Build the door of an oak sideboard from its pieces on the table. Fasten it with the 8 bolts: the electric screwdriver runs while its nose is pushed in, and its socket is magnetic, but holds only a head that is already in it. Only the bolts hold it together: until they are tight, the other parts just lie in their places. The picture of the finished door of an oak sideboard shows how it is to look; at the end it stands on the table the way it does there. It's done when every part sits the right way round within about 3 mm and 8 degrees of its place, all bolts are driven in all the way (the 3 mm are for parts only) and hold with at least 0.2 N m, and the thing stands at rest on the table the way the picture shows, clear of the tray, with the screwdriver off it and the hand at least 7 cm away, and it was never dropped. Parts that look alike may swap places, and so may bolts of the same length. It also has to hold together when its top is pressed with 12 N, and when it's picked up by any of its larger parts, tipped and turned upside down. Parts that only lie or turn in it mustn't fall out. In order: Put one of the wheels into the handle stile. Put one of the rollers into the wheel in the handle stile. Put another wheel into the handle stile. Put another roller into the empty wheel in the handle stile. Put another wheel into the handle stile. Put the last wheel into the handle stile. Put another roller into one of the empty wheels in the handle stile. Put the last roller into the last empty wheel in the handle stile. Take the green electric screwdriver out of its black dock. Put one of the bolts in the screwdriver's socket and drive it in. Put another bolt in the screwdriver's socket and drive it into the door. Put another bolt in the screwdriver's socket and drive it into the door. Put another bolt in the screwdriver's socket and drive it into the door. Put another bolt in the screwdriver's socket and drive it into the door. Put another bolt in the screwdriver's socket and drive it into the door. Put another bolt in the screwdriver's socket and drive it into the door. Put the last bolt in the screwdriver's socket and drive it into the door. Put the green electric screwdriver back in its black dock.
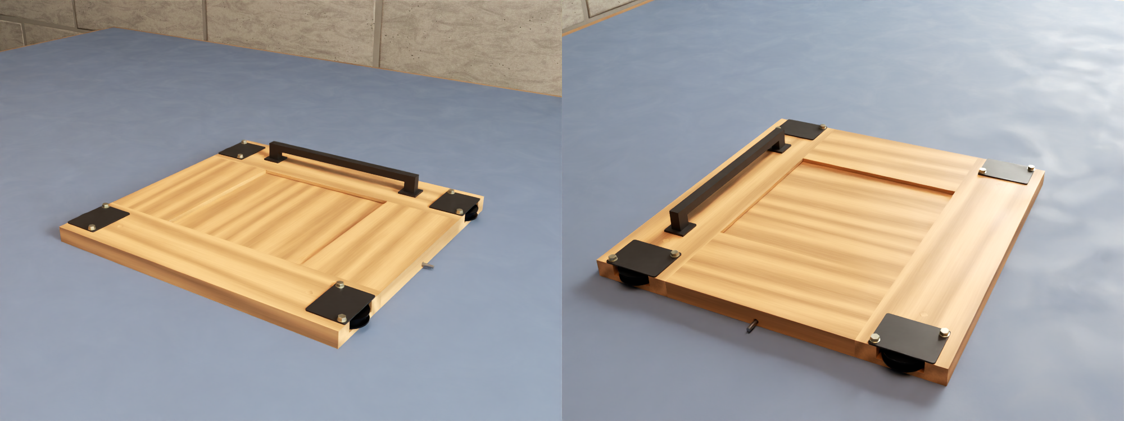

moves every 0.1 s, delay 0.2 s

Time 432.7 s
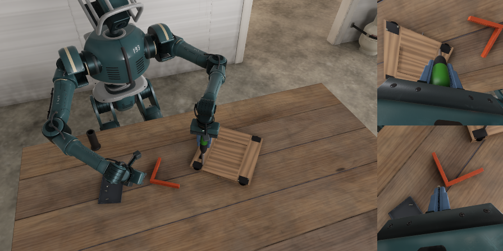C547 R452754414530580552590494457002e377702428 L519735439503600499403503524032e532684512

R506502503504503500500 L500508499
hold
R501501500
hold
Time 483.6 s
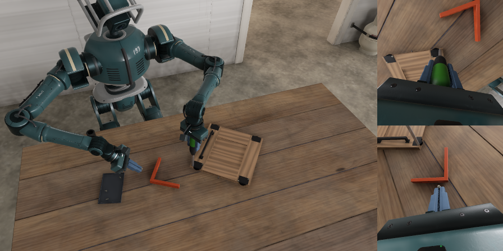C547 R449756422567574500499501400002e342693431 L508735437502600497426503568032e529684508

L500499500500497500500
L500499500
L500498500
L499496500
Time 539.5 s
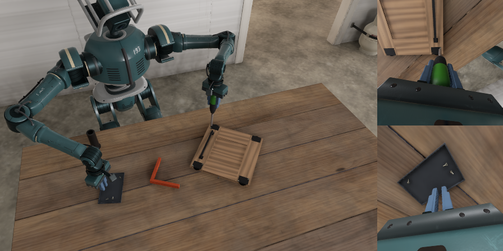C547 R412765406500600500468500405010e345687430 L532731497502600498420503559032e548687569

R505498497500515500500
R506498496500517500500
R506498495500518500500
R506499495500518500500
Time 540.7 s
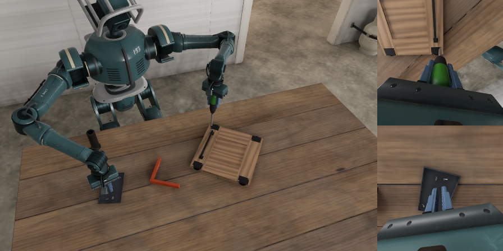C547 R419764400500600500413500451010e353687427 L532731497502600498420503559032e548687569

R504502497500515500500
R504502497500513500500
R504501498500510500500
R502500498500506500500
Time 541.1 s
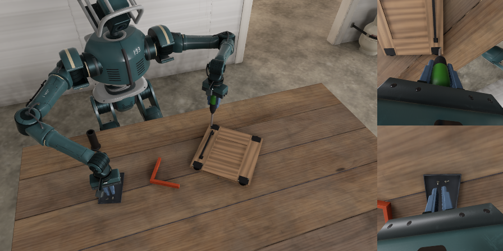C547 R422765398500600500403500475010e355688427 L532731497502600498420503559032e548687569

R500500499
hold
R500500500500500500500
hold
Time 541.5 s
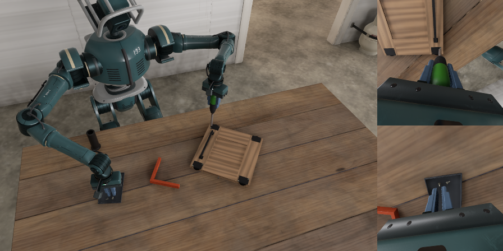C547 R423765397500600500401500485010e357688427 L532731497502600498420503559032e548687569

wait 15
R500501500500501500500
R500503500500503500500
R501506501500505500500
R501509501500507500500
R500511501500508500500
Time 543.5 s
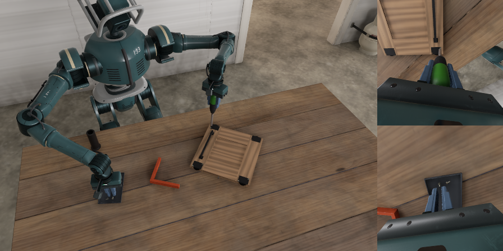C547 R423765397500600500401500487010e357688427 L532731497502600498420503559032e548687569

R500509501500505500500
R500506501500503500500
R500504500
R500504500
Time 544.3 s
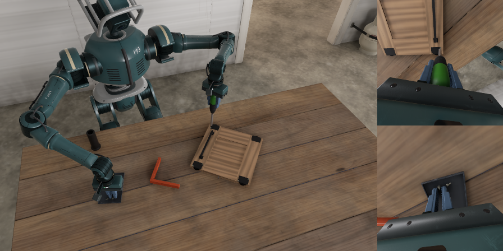C547 R423771397500600500400500498010e358691426 L532731497502600498420503559032e548687569

hold
hold
hold
hold
hold
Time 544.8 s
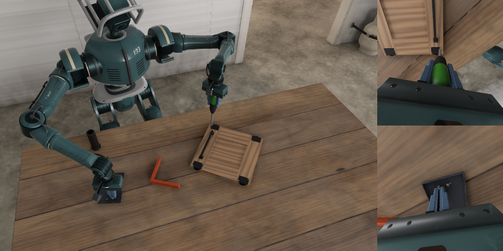C547 R423771397500600499400500498002e358691426 L532731497502600498420503559032e548687569

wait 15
R499501500
R499499500 L498496497500500501500
R500496500500499500500 L497491494500499503500
R502491501500498499500 L494486486500499506500
R503486503500496498500 L490482477500498508500
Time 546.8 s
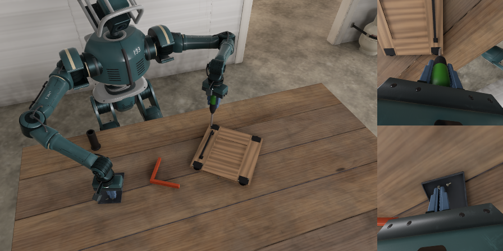C547 R423771397500600500400500498002e358690427 L531730497501600498419502559032e548687568

R506484506500492497500 L484481469500497510500e501495466
R509484508500489496500 L479481464500497512500
R512486510499487495500 L476485461501497513500
R515488511499485494500 L475489459501497513500
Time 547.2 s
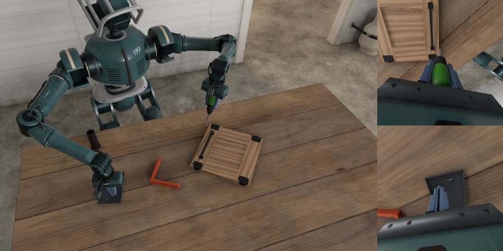C547 R425765399503600499400503491002e356689427 L527724488490599498418493557032e548686558

R516491513498484494500 L473493459501496513500
R516492515498483494500 L472495459500496514500
R516492516498483493500e498496500 L472498460500497514500
R517493516498484493500 L472502461501497513500
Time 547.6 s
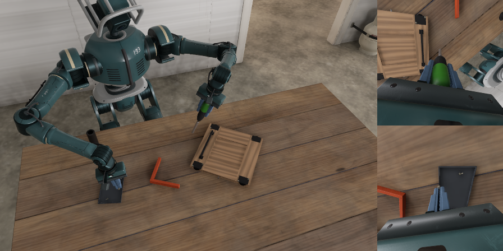C547 R431760404511599499406510469002e355687427 L516719470470595499419475552032e546687540

R516493515497484493500 L472506463501497512500
R515494515496484494500 L473509464501497512500
R515495515496484494500 L477512469501498511500
R516496516496484493500 L481513475501498510500
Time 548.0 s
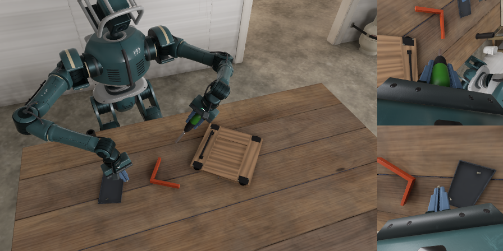C547 R438756412523597499420518443002e354686427 L501721451449586499424456548032e537692520

R517497516496484493500 L487512484501498507500
R518496516495484494500 L492508491500499504500
R518495516494485494500 L497504496
R517496516494485493500
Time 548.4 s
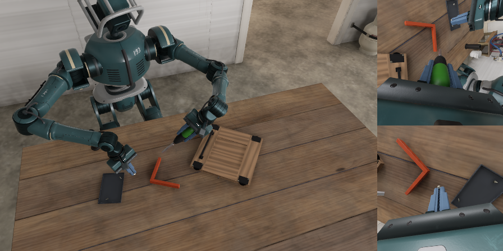C547 R444755419531595500436521426002e354687427 L494726441439579499429446545032e533695514

R517497516494485493500
R518497516494485494500
R519498516493485494500 L500499500
R518499516493485493500e509500499
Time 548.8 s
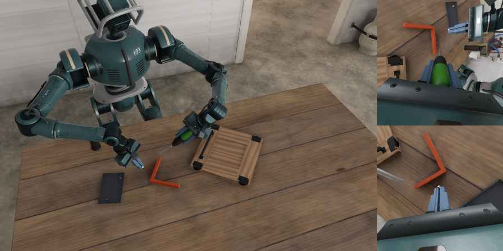C547 R452753426541591499457518411002e356688427 L493727440438578499430445545032e532696513

R517501516492485493500
R516503515492486494500
R513506513493488495500
R511505511494490495500
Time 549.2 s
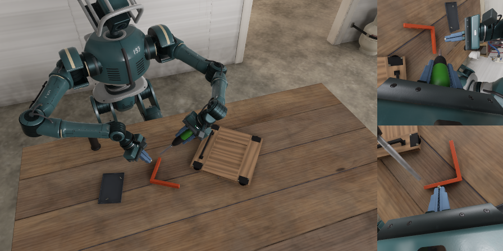C547 R460753434550586500483509402002e361690426 L493727440438578499430445545032e532695513

R507504508495492496500
R505503505497495498500
R503502502499498499500
hold
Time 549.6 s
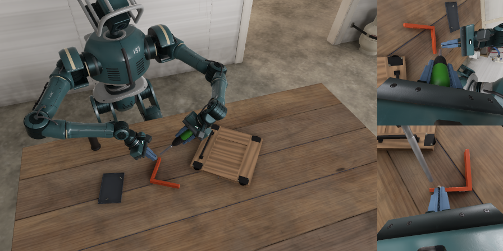C547 R464755438555583500497502400002e362691426 L493727440438578499430445545032e532695513

hold
hold
hold
hold
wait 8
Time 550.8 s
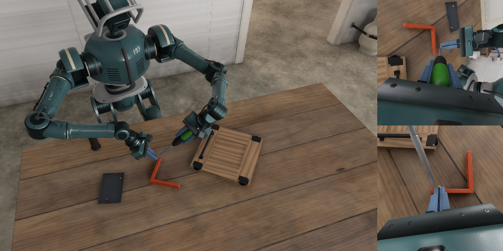C547 R465756438556583500499501400002e363692426 L493727440438578499430445545032e532695513

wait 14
L499500499
L498501498
L496502496
L495503496
L495503496
L496503497
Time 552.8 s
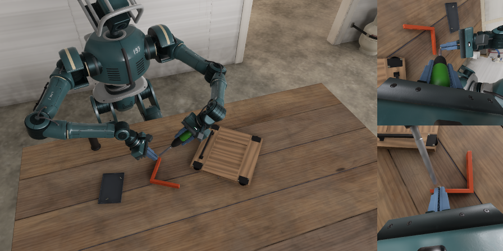C547 R465756438556583500499501400002e363692426 L492728439438578499430445545032e531695512

R500499501 L497502499
L498502500
L498502501
R501498500 L497502501
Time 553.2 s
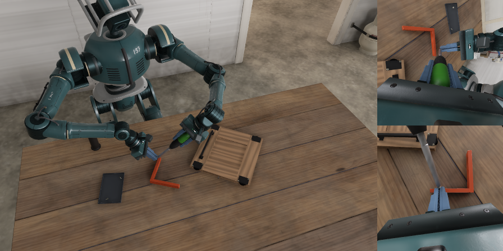C547 R464756438556583500499501400002e363692426 L490729438438578499430445545032e530696511

hold
L498502500
L498502500
hold
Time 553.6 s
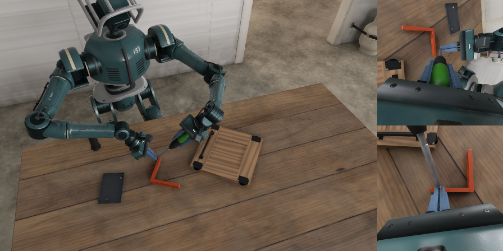C547 R464756439555583500499501400002e363692426 L490729438438578499429445545032e530696512

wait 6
L499501500
L500500500
L502498501
L504497502
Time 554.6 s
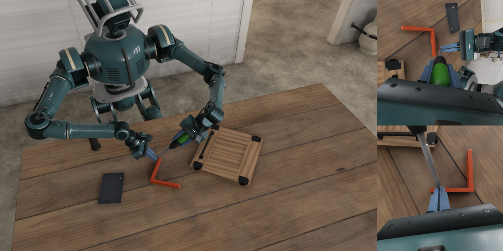C547 R464756438555583500499501400002e363692426 L490729438438578499430445545032e530696511

L505497503
R500501500 L504497503
L503497503
L502498503
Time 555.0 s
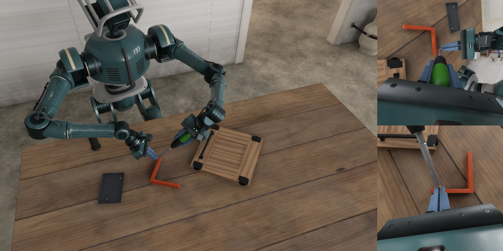C547 R465756438556583500499501400002e363692426 L492728439438578499430445545032e531696512

hold
hold
L500499500
hold
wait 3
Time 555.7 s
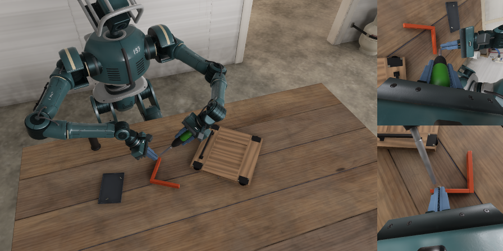C547 R465756439556583500499501400002e363692426 L492728440438578499430445545032e532696513

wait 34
L499499499
L498500498
L497500497
L496500497
L495501498
L496502499
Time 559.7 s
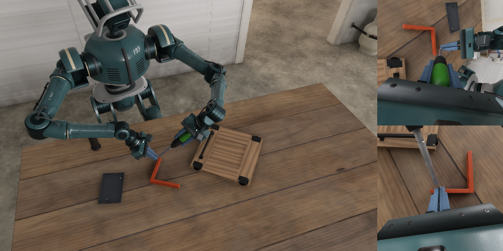C547 R465756439556583500499501400002e363692426 L491728439438578499430445545032e531696512

R499499500 L497502500
R500498500 L498502499
L498501500
L498501500
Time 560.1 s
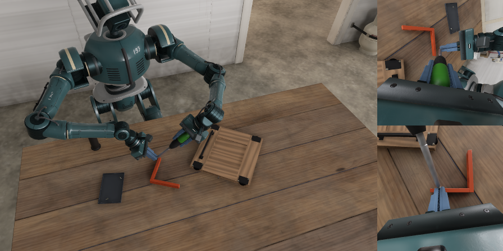C547 R464756438556583500499501400002e363692426 L490729438438578499430445545032e530696512

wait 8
L498501500
L497500500
L497500500499501501500
L497500500497503501500
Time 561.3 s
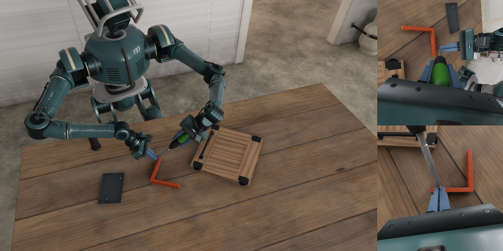C547 R464756438555583500498501400002e363692426 L490729438438578499430445545032e530696511

L498500500499501501500
L498500500504496500500
L498500500505494500500
L499501501501499501500
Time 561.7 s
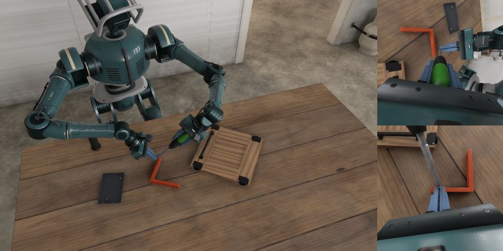C547 R464756438555583500498501400002e363692426 L490729438438578499430446547032e530696511

L500502501498503501500
L500501500498502500500
hold
hold
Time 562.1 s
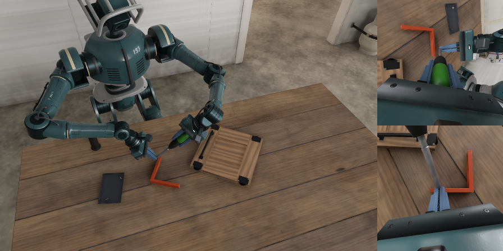C547 R464756439556583500499501400002e363692426 L489729438437578499430444544032e530696511

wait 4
R501499500499500499514
R501499500499500499510
R500500500500500500500
hold
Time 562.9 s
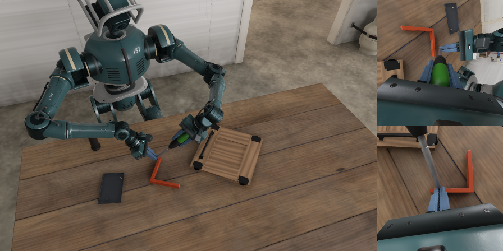C547 R465756438556583500499501400003e363692426 L489729438438578499430444544032e530696511

hold
L501499500
hold
hold
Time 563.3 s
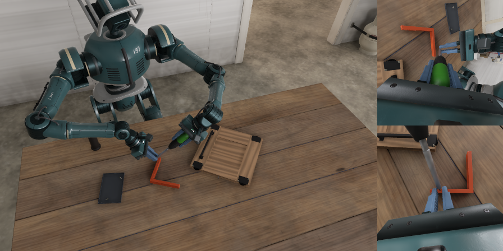C547 R465756438556583500499500400012e363692426 L489730438438578499429445544032e530697511

hold
hold
hold
hold
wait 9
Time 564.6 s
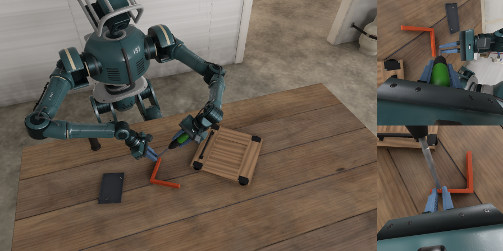C547 R465756438556583500499501400012e363692426 L489729438438578499429445544032e530697511

R500499500 L501498500
R499497501500500500503 L502496500
R495495499500499501500 L505492501
R491493496500499502495 L510488503500500499500
R485491491499498503500 L516484508500500497500
R478490485498497506500 L521481514500500495500
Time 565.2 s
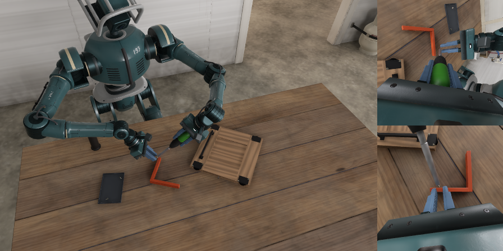C547 R463754438555583500499501400015e362691426 L491727438438578499429445544032e530696511

R473492480498496508500 L526481522500500492500
R469496475498495510500 L531484528500500490500
R467500471497494511500e487489503 L533489533500500489500
R466503469497494512500 L533493537500500489500
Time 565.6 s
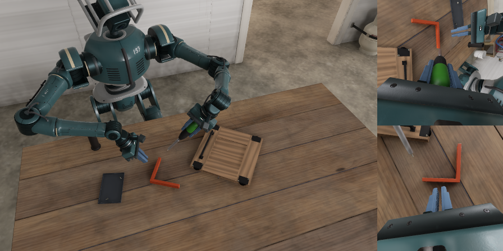C547 R453751431547588500504498400008e356687427 L501720446446584498424452544032e535691517

R466506468498494512500 L531496540500500489500
R466510468498494512500 L531500541501500489500
R466511467498494512500 L531501540501500488500
R467511467498494512500 L531504539500500488500
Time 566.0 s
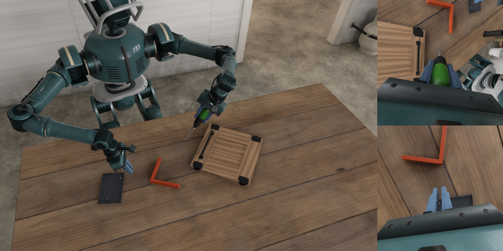C547 R438752417531595501514496401008e350684428 L516717462462592498417467544032e543686532

R467513468499494511500 L530506539500500488500
R468515470499494511500 L528508539501500489500
R470516474499495511500 L528511539501500489500
R475515479499495509500 L528514537500500488500
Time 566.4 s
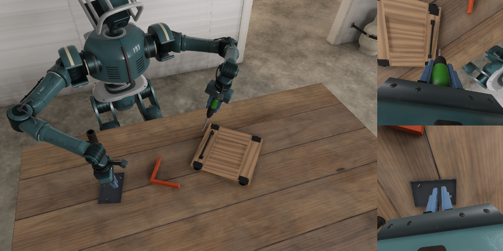C547 R423758403514599501524498403008e349684428 L529720480480598498412483544032e547684550

R483513486499496507500 L524516533500500489500
R490510492500498505500 L518517528501500491500
R496505496500499502500 L511515520501500494500
R499502499 L505511512500500496500
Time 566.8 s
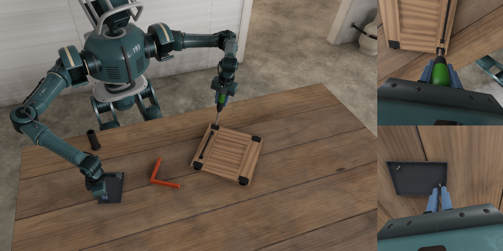C547 R414764395502600501531500405008e351686428 L541726495497600498410498544032e548685567

L502506505
L501502501500500499500
hold
L499499500
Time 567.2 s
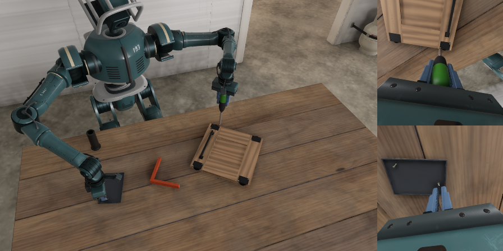C547 R413765394501600501531501405008e352686428 L543731500502600498410503544032e547685574

hold
hold
hold
hold
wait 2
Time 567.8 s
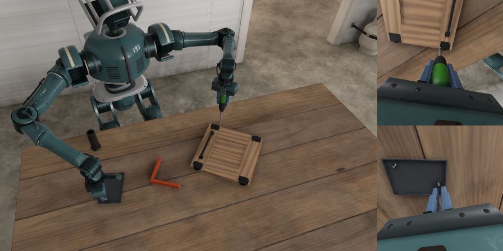C547 R413765394501600501531501405008e352686428 L543731500502600499410503544032e547685573

hold
hold
hold
hold
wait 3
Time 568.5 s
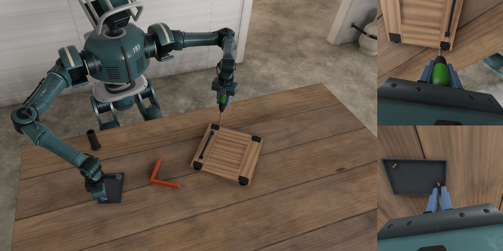C547 R413765394501600501531501405008e352686428 L543731500502600499410503544032e547685573

hold
hold
hold
hold
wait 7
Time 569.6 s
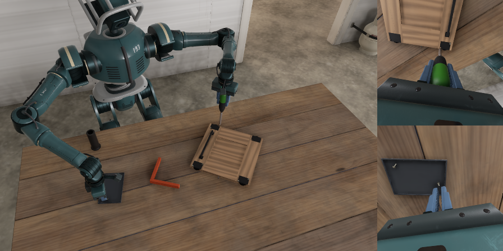C547 R413765394501600501531501405008e352686428 L543731500502600499410503544032e547685573

hold
hold
hold
hold
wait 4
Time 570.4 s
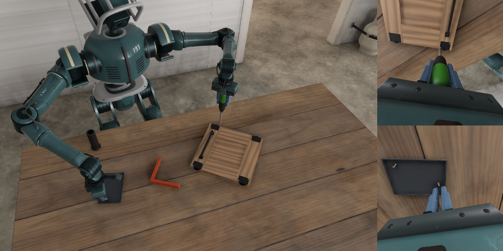C547 R413765394501600501531501405008e352686428 L543731500502600499410503544032e547685573

hold
hold
hold
hold
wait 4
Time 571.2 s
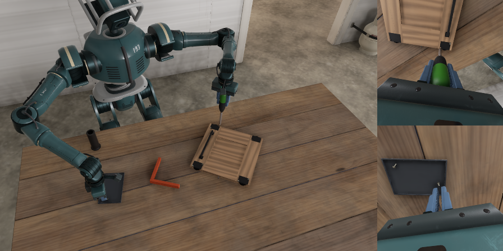C547 R413765394501600501531501405008e352686428 L543731500502600499410503544032e547685573

hold
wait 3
R500501500500501500503
R501503501500502500500 L499500498
R502506502500503500500 L499501497
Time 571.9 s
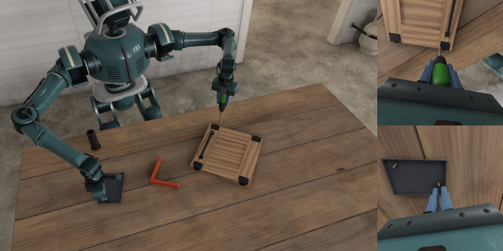C547 R413765394501600501531501405008e352686428 L543731500502600499410503544032e547685573

R503509502500504500500 L499503497
R503510502500503500500 L499503498
R502508501500502500500 L499502499
R500505500 L500502499
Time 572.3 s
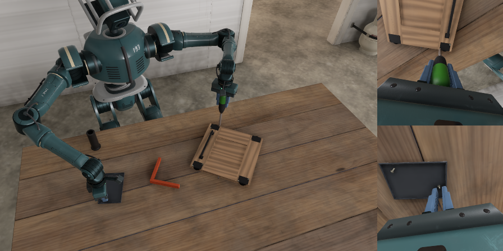C547 R414768395501600501526501404011e353688427 L543732499502600499410503544032e547685572

R499503500 L500502499
L500502500
hold
L500501500
